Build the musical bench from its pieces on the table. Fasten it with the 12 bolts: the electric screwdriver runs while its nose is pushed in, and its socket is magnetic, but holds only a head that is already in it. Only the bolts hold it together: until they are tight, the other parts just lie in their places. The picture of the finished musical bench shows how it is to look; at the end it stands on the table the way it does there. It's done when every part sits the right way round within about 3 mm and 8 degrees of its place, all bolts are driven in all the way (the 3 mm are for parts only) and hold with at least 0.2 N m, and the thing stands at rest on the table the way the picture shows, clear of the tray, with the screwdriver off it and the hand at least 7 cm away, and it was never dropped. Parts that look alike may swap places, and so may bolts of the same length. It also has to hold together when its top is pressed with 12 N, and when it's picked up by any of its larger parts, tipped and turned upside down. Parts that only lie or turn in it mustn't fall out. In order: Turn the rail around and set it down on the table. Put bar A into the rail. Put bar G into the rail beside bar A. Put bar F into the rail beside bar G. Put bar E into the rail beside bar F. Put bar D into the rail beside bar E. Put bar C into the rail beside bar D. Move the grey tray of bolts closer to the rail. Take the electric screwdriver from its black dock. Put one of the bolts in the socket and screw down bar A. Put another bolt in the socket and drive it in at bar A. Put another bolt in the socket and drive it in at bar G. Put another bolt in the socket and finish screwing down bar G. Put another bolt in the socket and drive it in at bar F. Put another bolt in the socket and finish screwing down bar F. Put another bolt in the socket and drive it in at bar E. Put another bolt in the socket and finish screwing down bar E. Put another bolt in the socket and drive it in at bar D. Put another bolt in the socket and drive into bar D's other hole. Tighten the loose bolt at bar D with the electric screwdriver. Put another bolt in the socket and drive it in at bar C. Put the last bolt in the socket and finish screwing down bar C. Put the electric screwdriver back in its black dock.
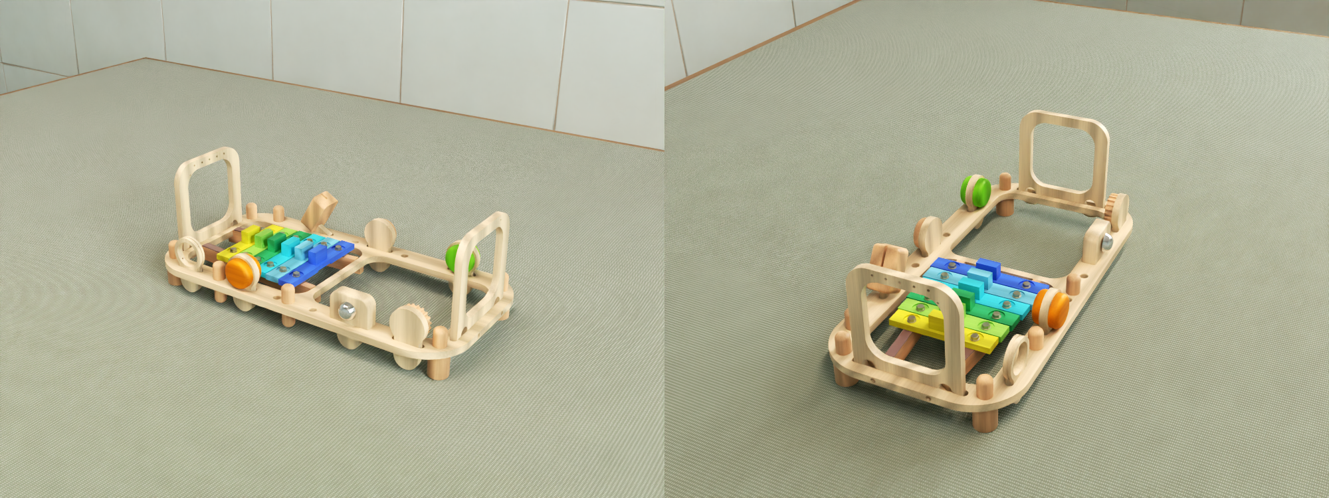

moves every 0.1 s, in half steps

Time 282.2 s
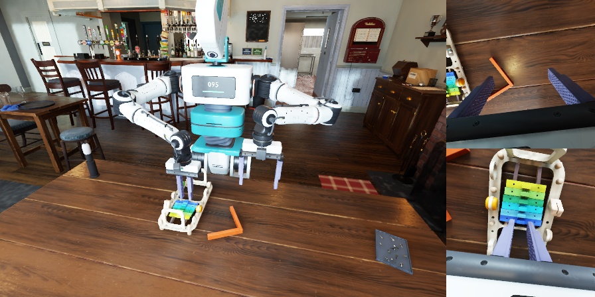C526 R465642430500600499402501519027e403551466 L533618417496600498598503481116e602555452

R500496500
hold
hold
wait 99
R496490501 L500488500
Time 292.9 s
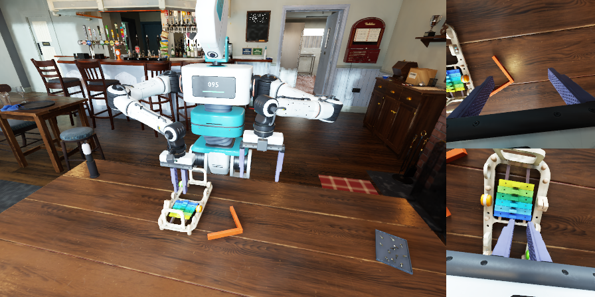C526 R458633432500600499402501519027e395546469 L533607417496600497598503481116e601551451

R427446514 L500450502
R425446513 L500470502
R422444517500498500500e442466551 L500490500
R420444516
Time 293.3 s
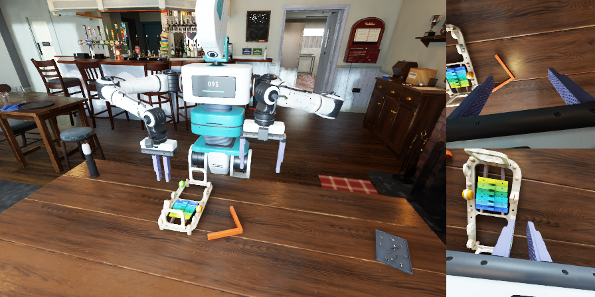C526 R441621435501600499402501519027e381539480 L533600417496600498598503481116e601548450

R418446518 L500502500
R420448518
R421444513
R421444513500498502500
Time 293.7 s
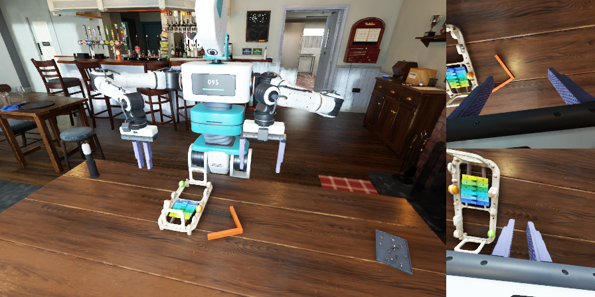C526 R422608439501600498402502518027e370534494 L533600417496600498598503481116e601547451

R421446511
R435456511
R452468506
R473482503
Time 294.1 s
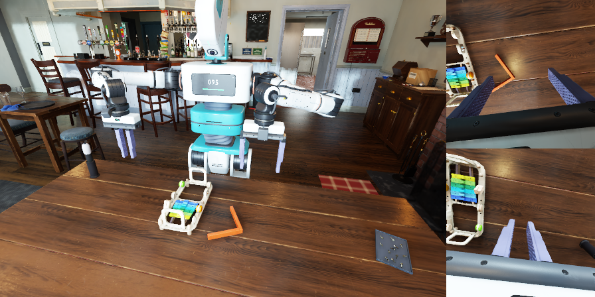C526 R408598441501600497402501517027e365532504 L533600417496600498598503481116e601547451

R489494502
hold
hold
hold
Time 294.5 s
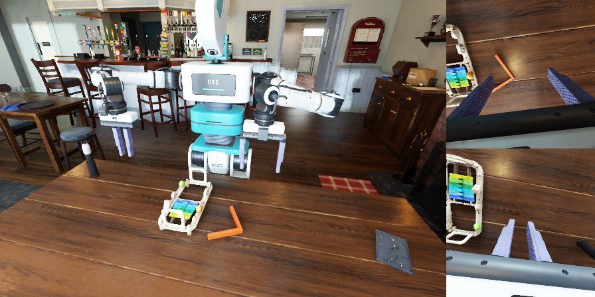C526 R407598441501600498402501517027e365532505 L533600417496600498598503481116e601547451

hold
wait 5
B497500502
R505500497 L504500501 B489500506
R509498493500498500500 L511498506500498500500 B478500511
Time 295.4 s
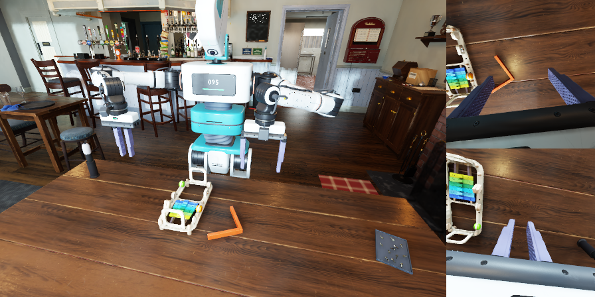C526 R407598441500600498401501517027e366532505 L533600418496600498598503481116e602547453

R514496492500496500500 L519498509500496500500 B468500517
R516498491500496500500 L521498510500494500500 B458499522
R518500489500496500500 L519500509 B450498526
R516498491498496500500 L517498509500496500500 B444498529
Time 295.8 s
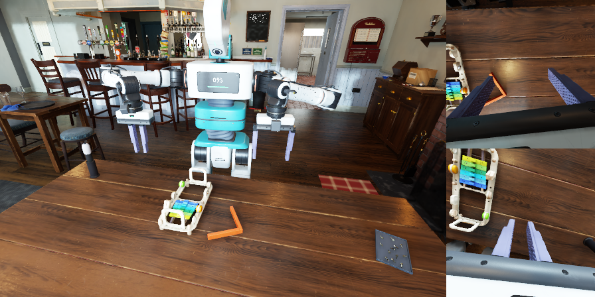C526 R421598451501600499400501507027e373531511 L548600441497600498600503492116e613547481

R514498492498496500500 L515498509 B440499532
R512498492500496500500 L513500506500498500500 B437498534
R509500493 L510500504500498500500 B435498534
R505500497 L502498502500498500500 B436498534
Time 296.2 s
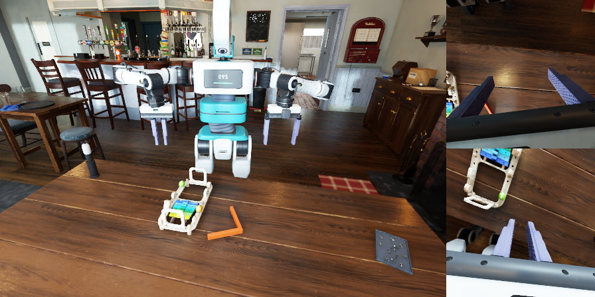C526 R437598470501600499400501494027e382531523 L565600476497600498600503504116e624547523

R500500500498500500500 B439498532
R496500499 L498500498 B443498530
R492500501 L495500495500502500500 B449499527
R489500504500502500500 L491500492 B457499523
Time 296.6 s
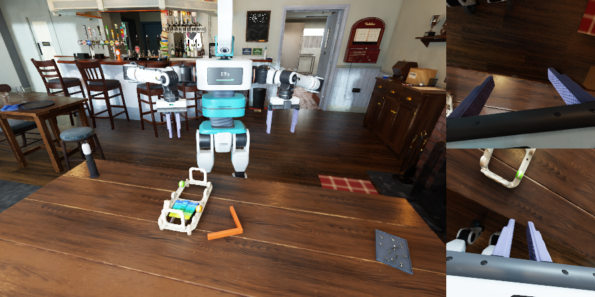C526 R446597491501600498401501485027e387531539 L573600508497600497599503513116e628547561

R487502504500504500500 L488502490500502500500 B465499519
R483502503500504500500 L484502487500504500500 B475500514
R481502505502504500500 L484500487500504500500 B486500508
R483502507502504500500 L484502485502504500500 B497500504
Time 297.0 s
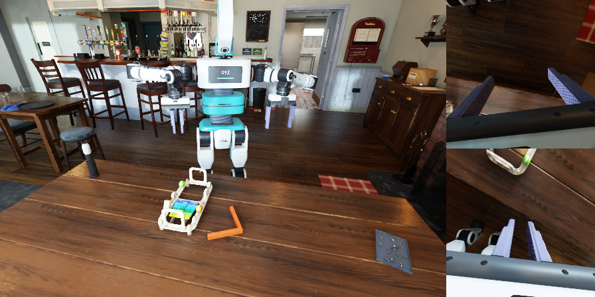C526 R447597502501600498401501483027e387532548 L574600521497600496599504515116e627547575

R487502504 L490502488502504498500 B508500509
R503502494 L504502499500500498500 B520500521
R525500486500494500500 L522502514500494500500 B532501535
R540502483500490500500 L532504524500490502500 B542502546
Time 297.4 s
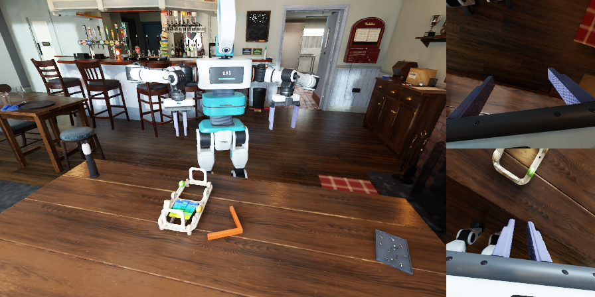C526 R456597490502600498403501476027e393532532 L581600518498600497598503522116e631547576

R544502483502490500500 L532504526500490502500 B551503555
R539500486502492500500 L524500526502492500500 B557503562
R532500491500494500500 L518500523502492500500 B560504567
R523502496498494500500 L513502519 B562504568
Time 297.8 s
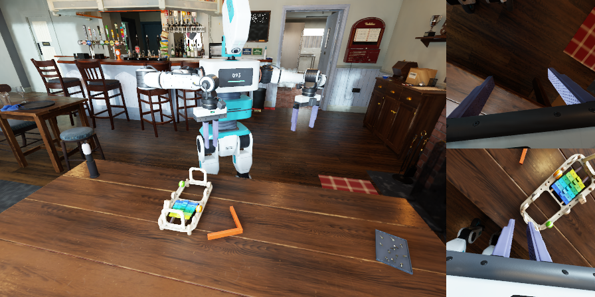C526 R496597458502600500412501453027e425532486 L609600517498600496589503546116e645547585

R514500498 L506502511500498500500 B561504567
R502500498 L502500502 B557503563
R492500501500502500500e493492503 L497498493 B550503556
R481498503500504500500 L494498487500504500500 B542502547
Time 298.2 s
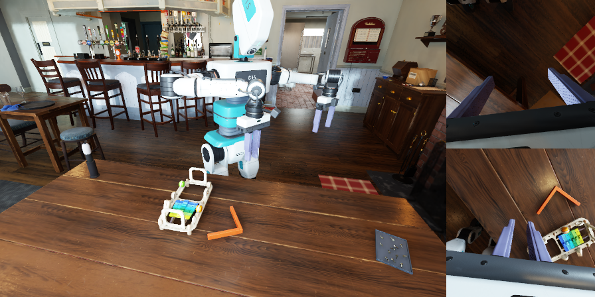C526 R535598435502600500424501436027e460531448 L634600516499600496577503563116e655547590

R471498501500506500500 L492500478500508500500 B533502536
R462498497498508500500 L487500469500508500500 B522501524
R456498496498510500500 L484498463500510500500 B509500511
R450498497500512498500 L481496460500512498500 B502500498
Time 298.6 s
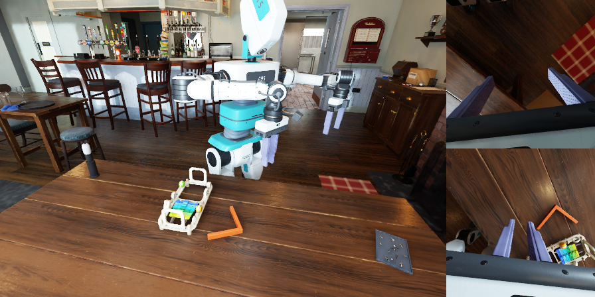C526 R544598428501600499425500434027e468531436 L642601510498600496576504565116e659548585

R446498497500512498500 L479496458500510498500 B503500486
R450500495500510500500 L481500456500510500500 B507499476
R456502494500510500500 L483502458500510500500 B511499466
R460500499502510500500 L482500464498510500500 B514500457
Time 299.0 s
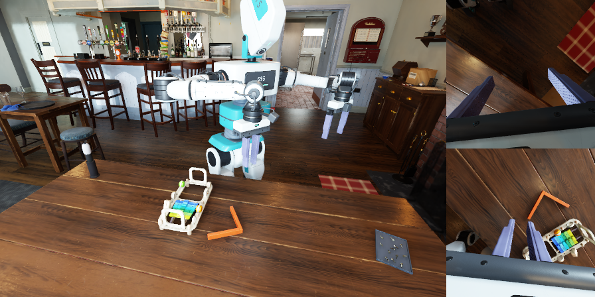C526 R525598424502600499415501447027e451533443 L634600492498600497585503552116e661548562

R461500503502508500500 L481498468498508500500e493494468 B517500448
R464500506500506502500 L482500473500508500500 B519499441
R467502504500506502500 L482502475500508500500 B521498435
R473502505500506500500 L481500478500506500500 B522498430
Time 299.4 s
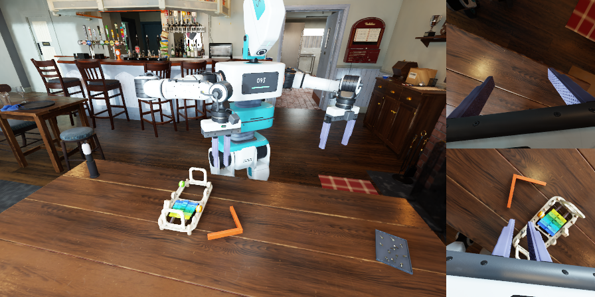C526 R502597422501600498406501465027e429534456 L622600465497600497594503533116e661548525

R479500506500506500500 L485500483500504500500 B523499426
R483500507502504500500 L488500488498504500500 B523499424
R489500506502504500500 L491500492 B524498423
R493500505 L492500497 B524498423
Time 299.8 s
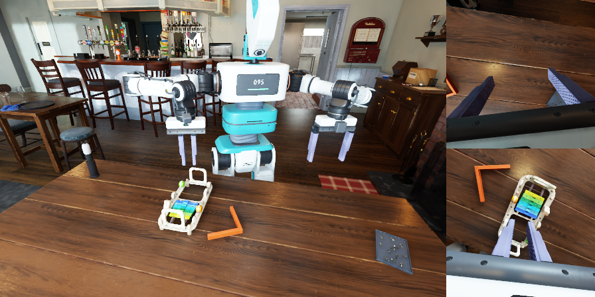C526 R468597426501600498400501495027e411535476 L596600430496600497600504504116e652548482

L498500500 B523498426
R503500496500498500500 L506500503 B521499430
R509500493 L511500506500498500500 B520499435
R514500490500496500500 L515500507 B518499442
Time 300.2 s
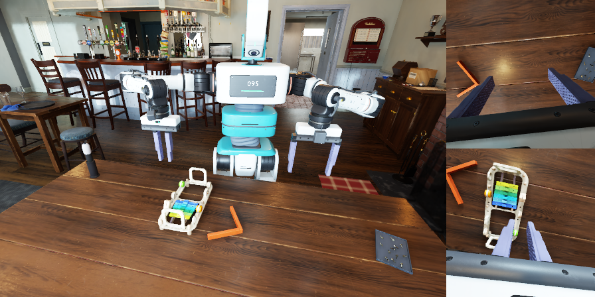C526 R446597433501600498401501517027e401535494 L572600410496600498598503482116e638548449

R517500485500494500500 L519500507500496500500 B516499449
R520500481500494500500 L523500508500494500500 B513499457
R522498479500494502500e511488470 L529498509500492500500 B510500467
R523498476500492502500 L533498510500492500500 B507500477
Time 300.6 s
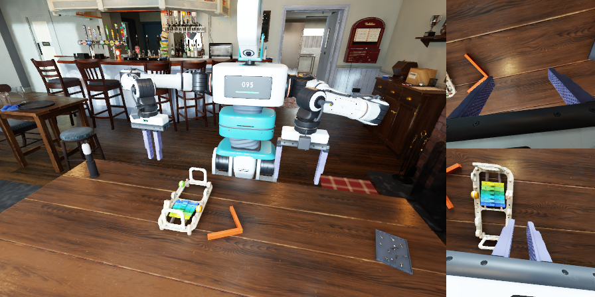C526 R437598436501600498403501525027e399533501 L560600401496600499596503473116e629548432

R528498470500492500500 L537500510500492500500 B504500488
R528500470500492500500 L537500510500492500500
R525500474500492500500 L533500510500492500500
R517500483500494500500 L523500506500494500500
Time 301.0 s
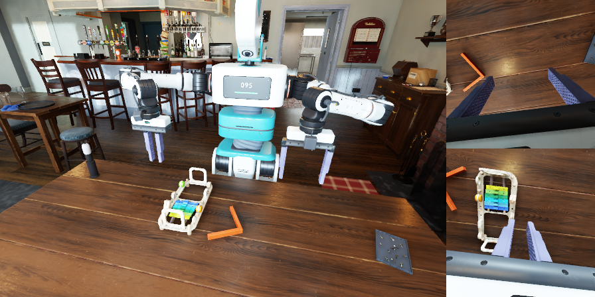C526 R441597430501600499402501521027e401532495 L565600401496600498597503477116e634548433

R508500491 L510500502
L502500500
hold
R502500500 L502500500
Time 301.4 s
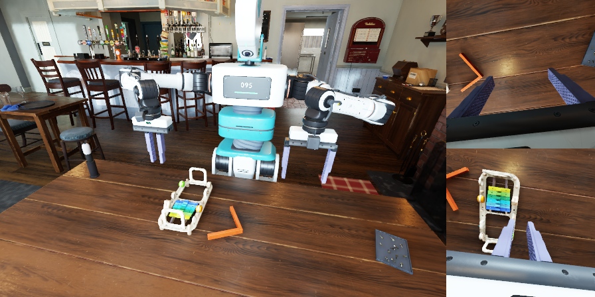C526 R442597429501600499402501520027e401532493 L567600402496600498598503478116e635548434

L502500500
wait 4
L502500498
L515508495
L534518490
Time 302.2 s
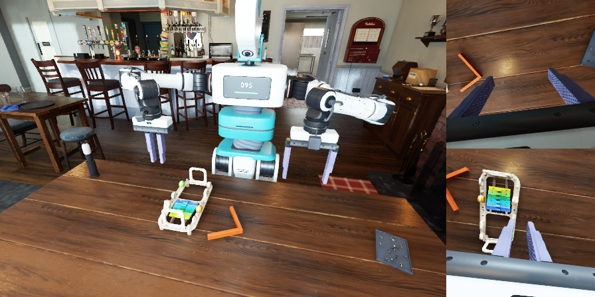C526 R442598429501600498402501520027e401532493 L568601401496600498598503478116e636548434

L558530484500502500500
L575538477500506500500
L583542476500508500500
L585542478500510500500
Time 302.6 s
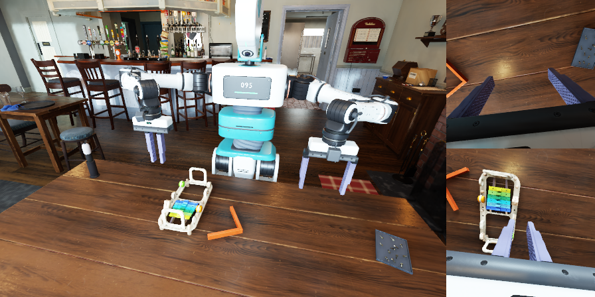C526 R442597429501600498402501520027e401532493 L584609397496600499597503475116e645550442

L587542477500512500500
L588542475498512500503
L586540474498512500500
L583538476500512500500
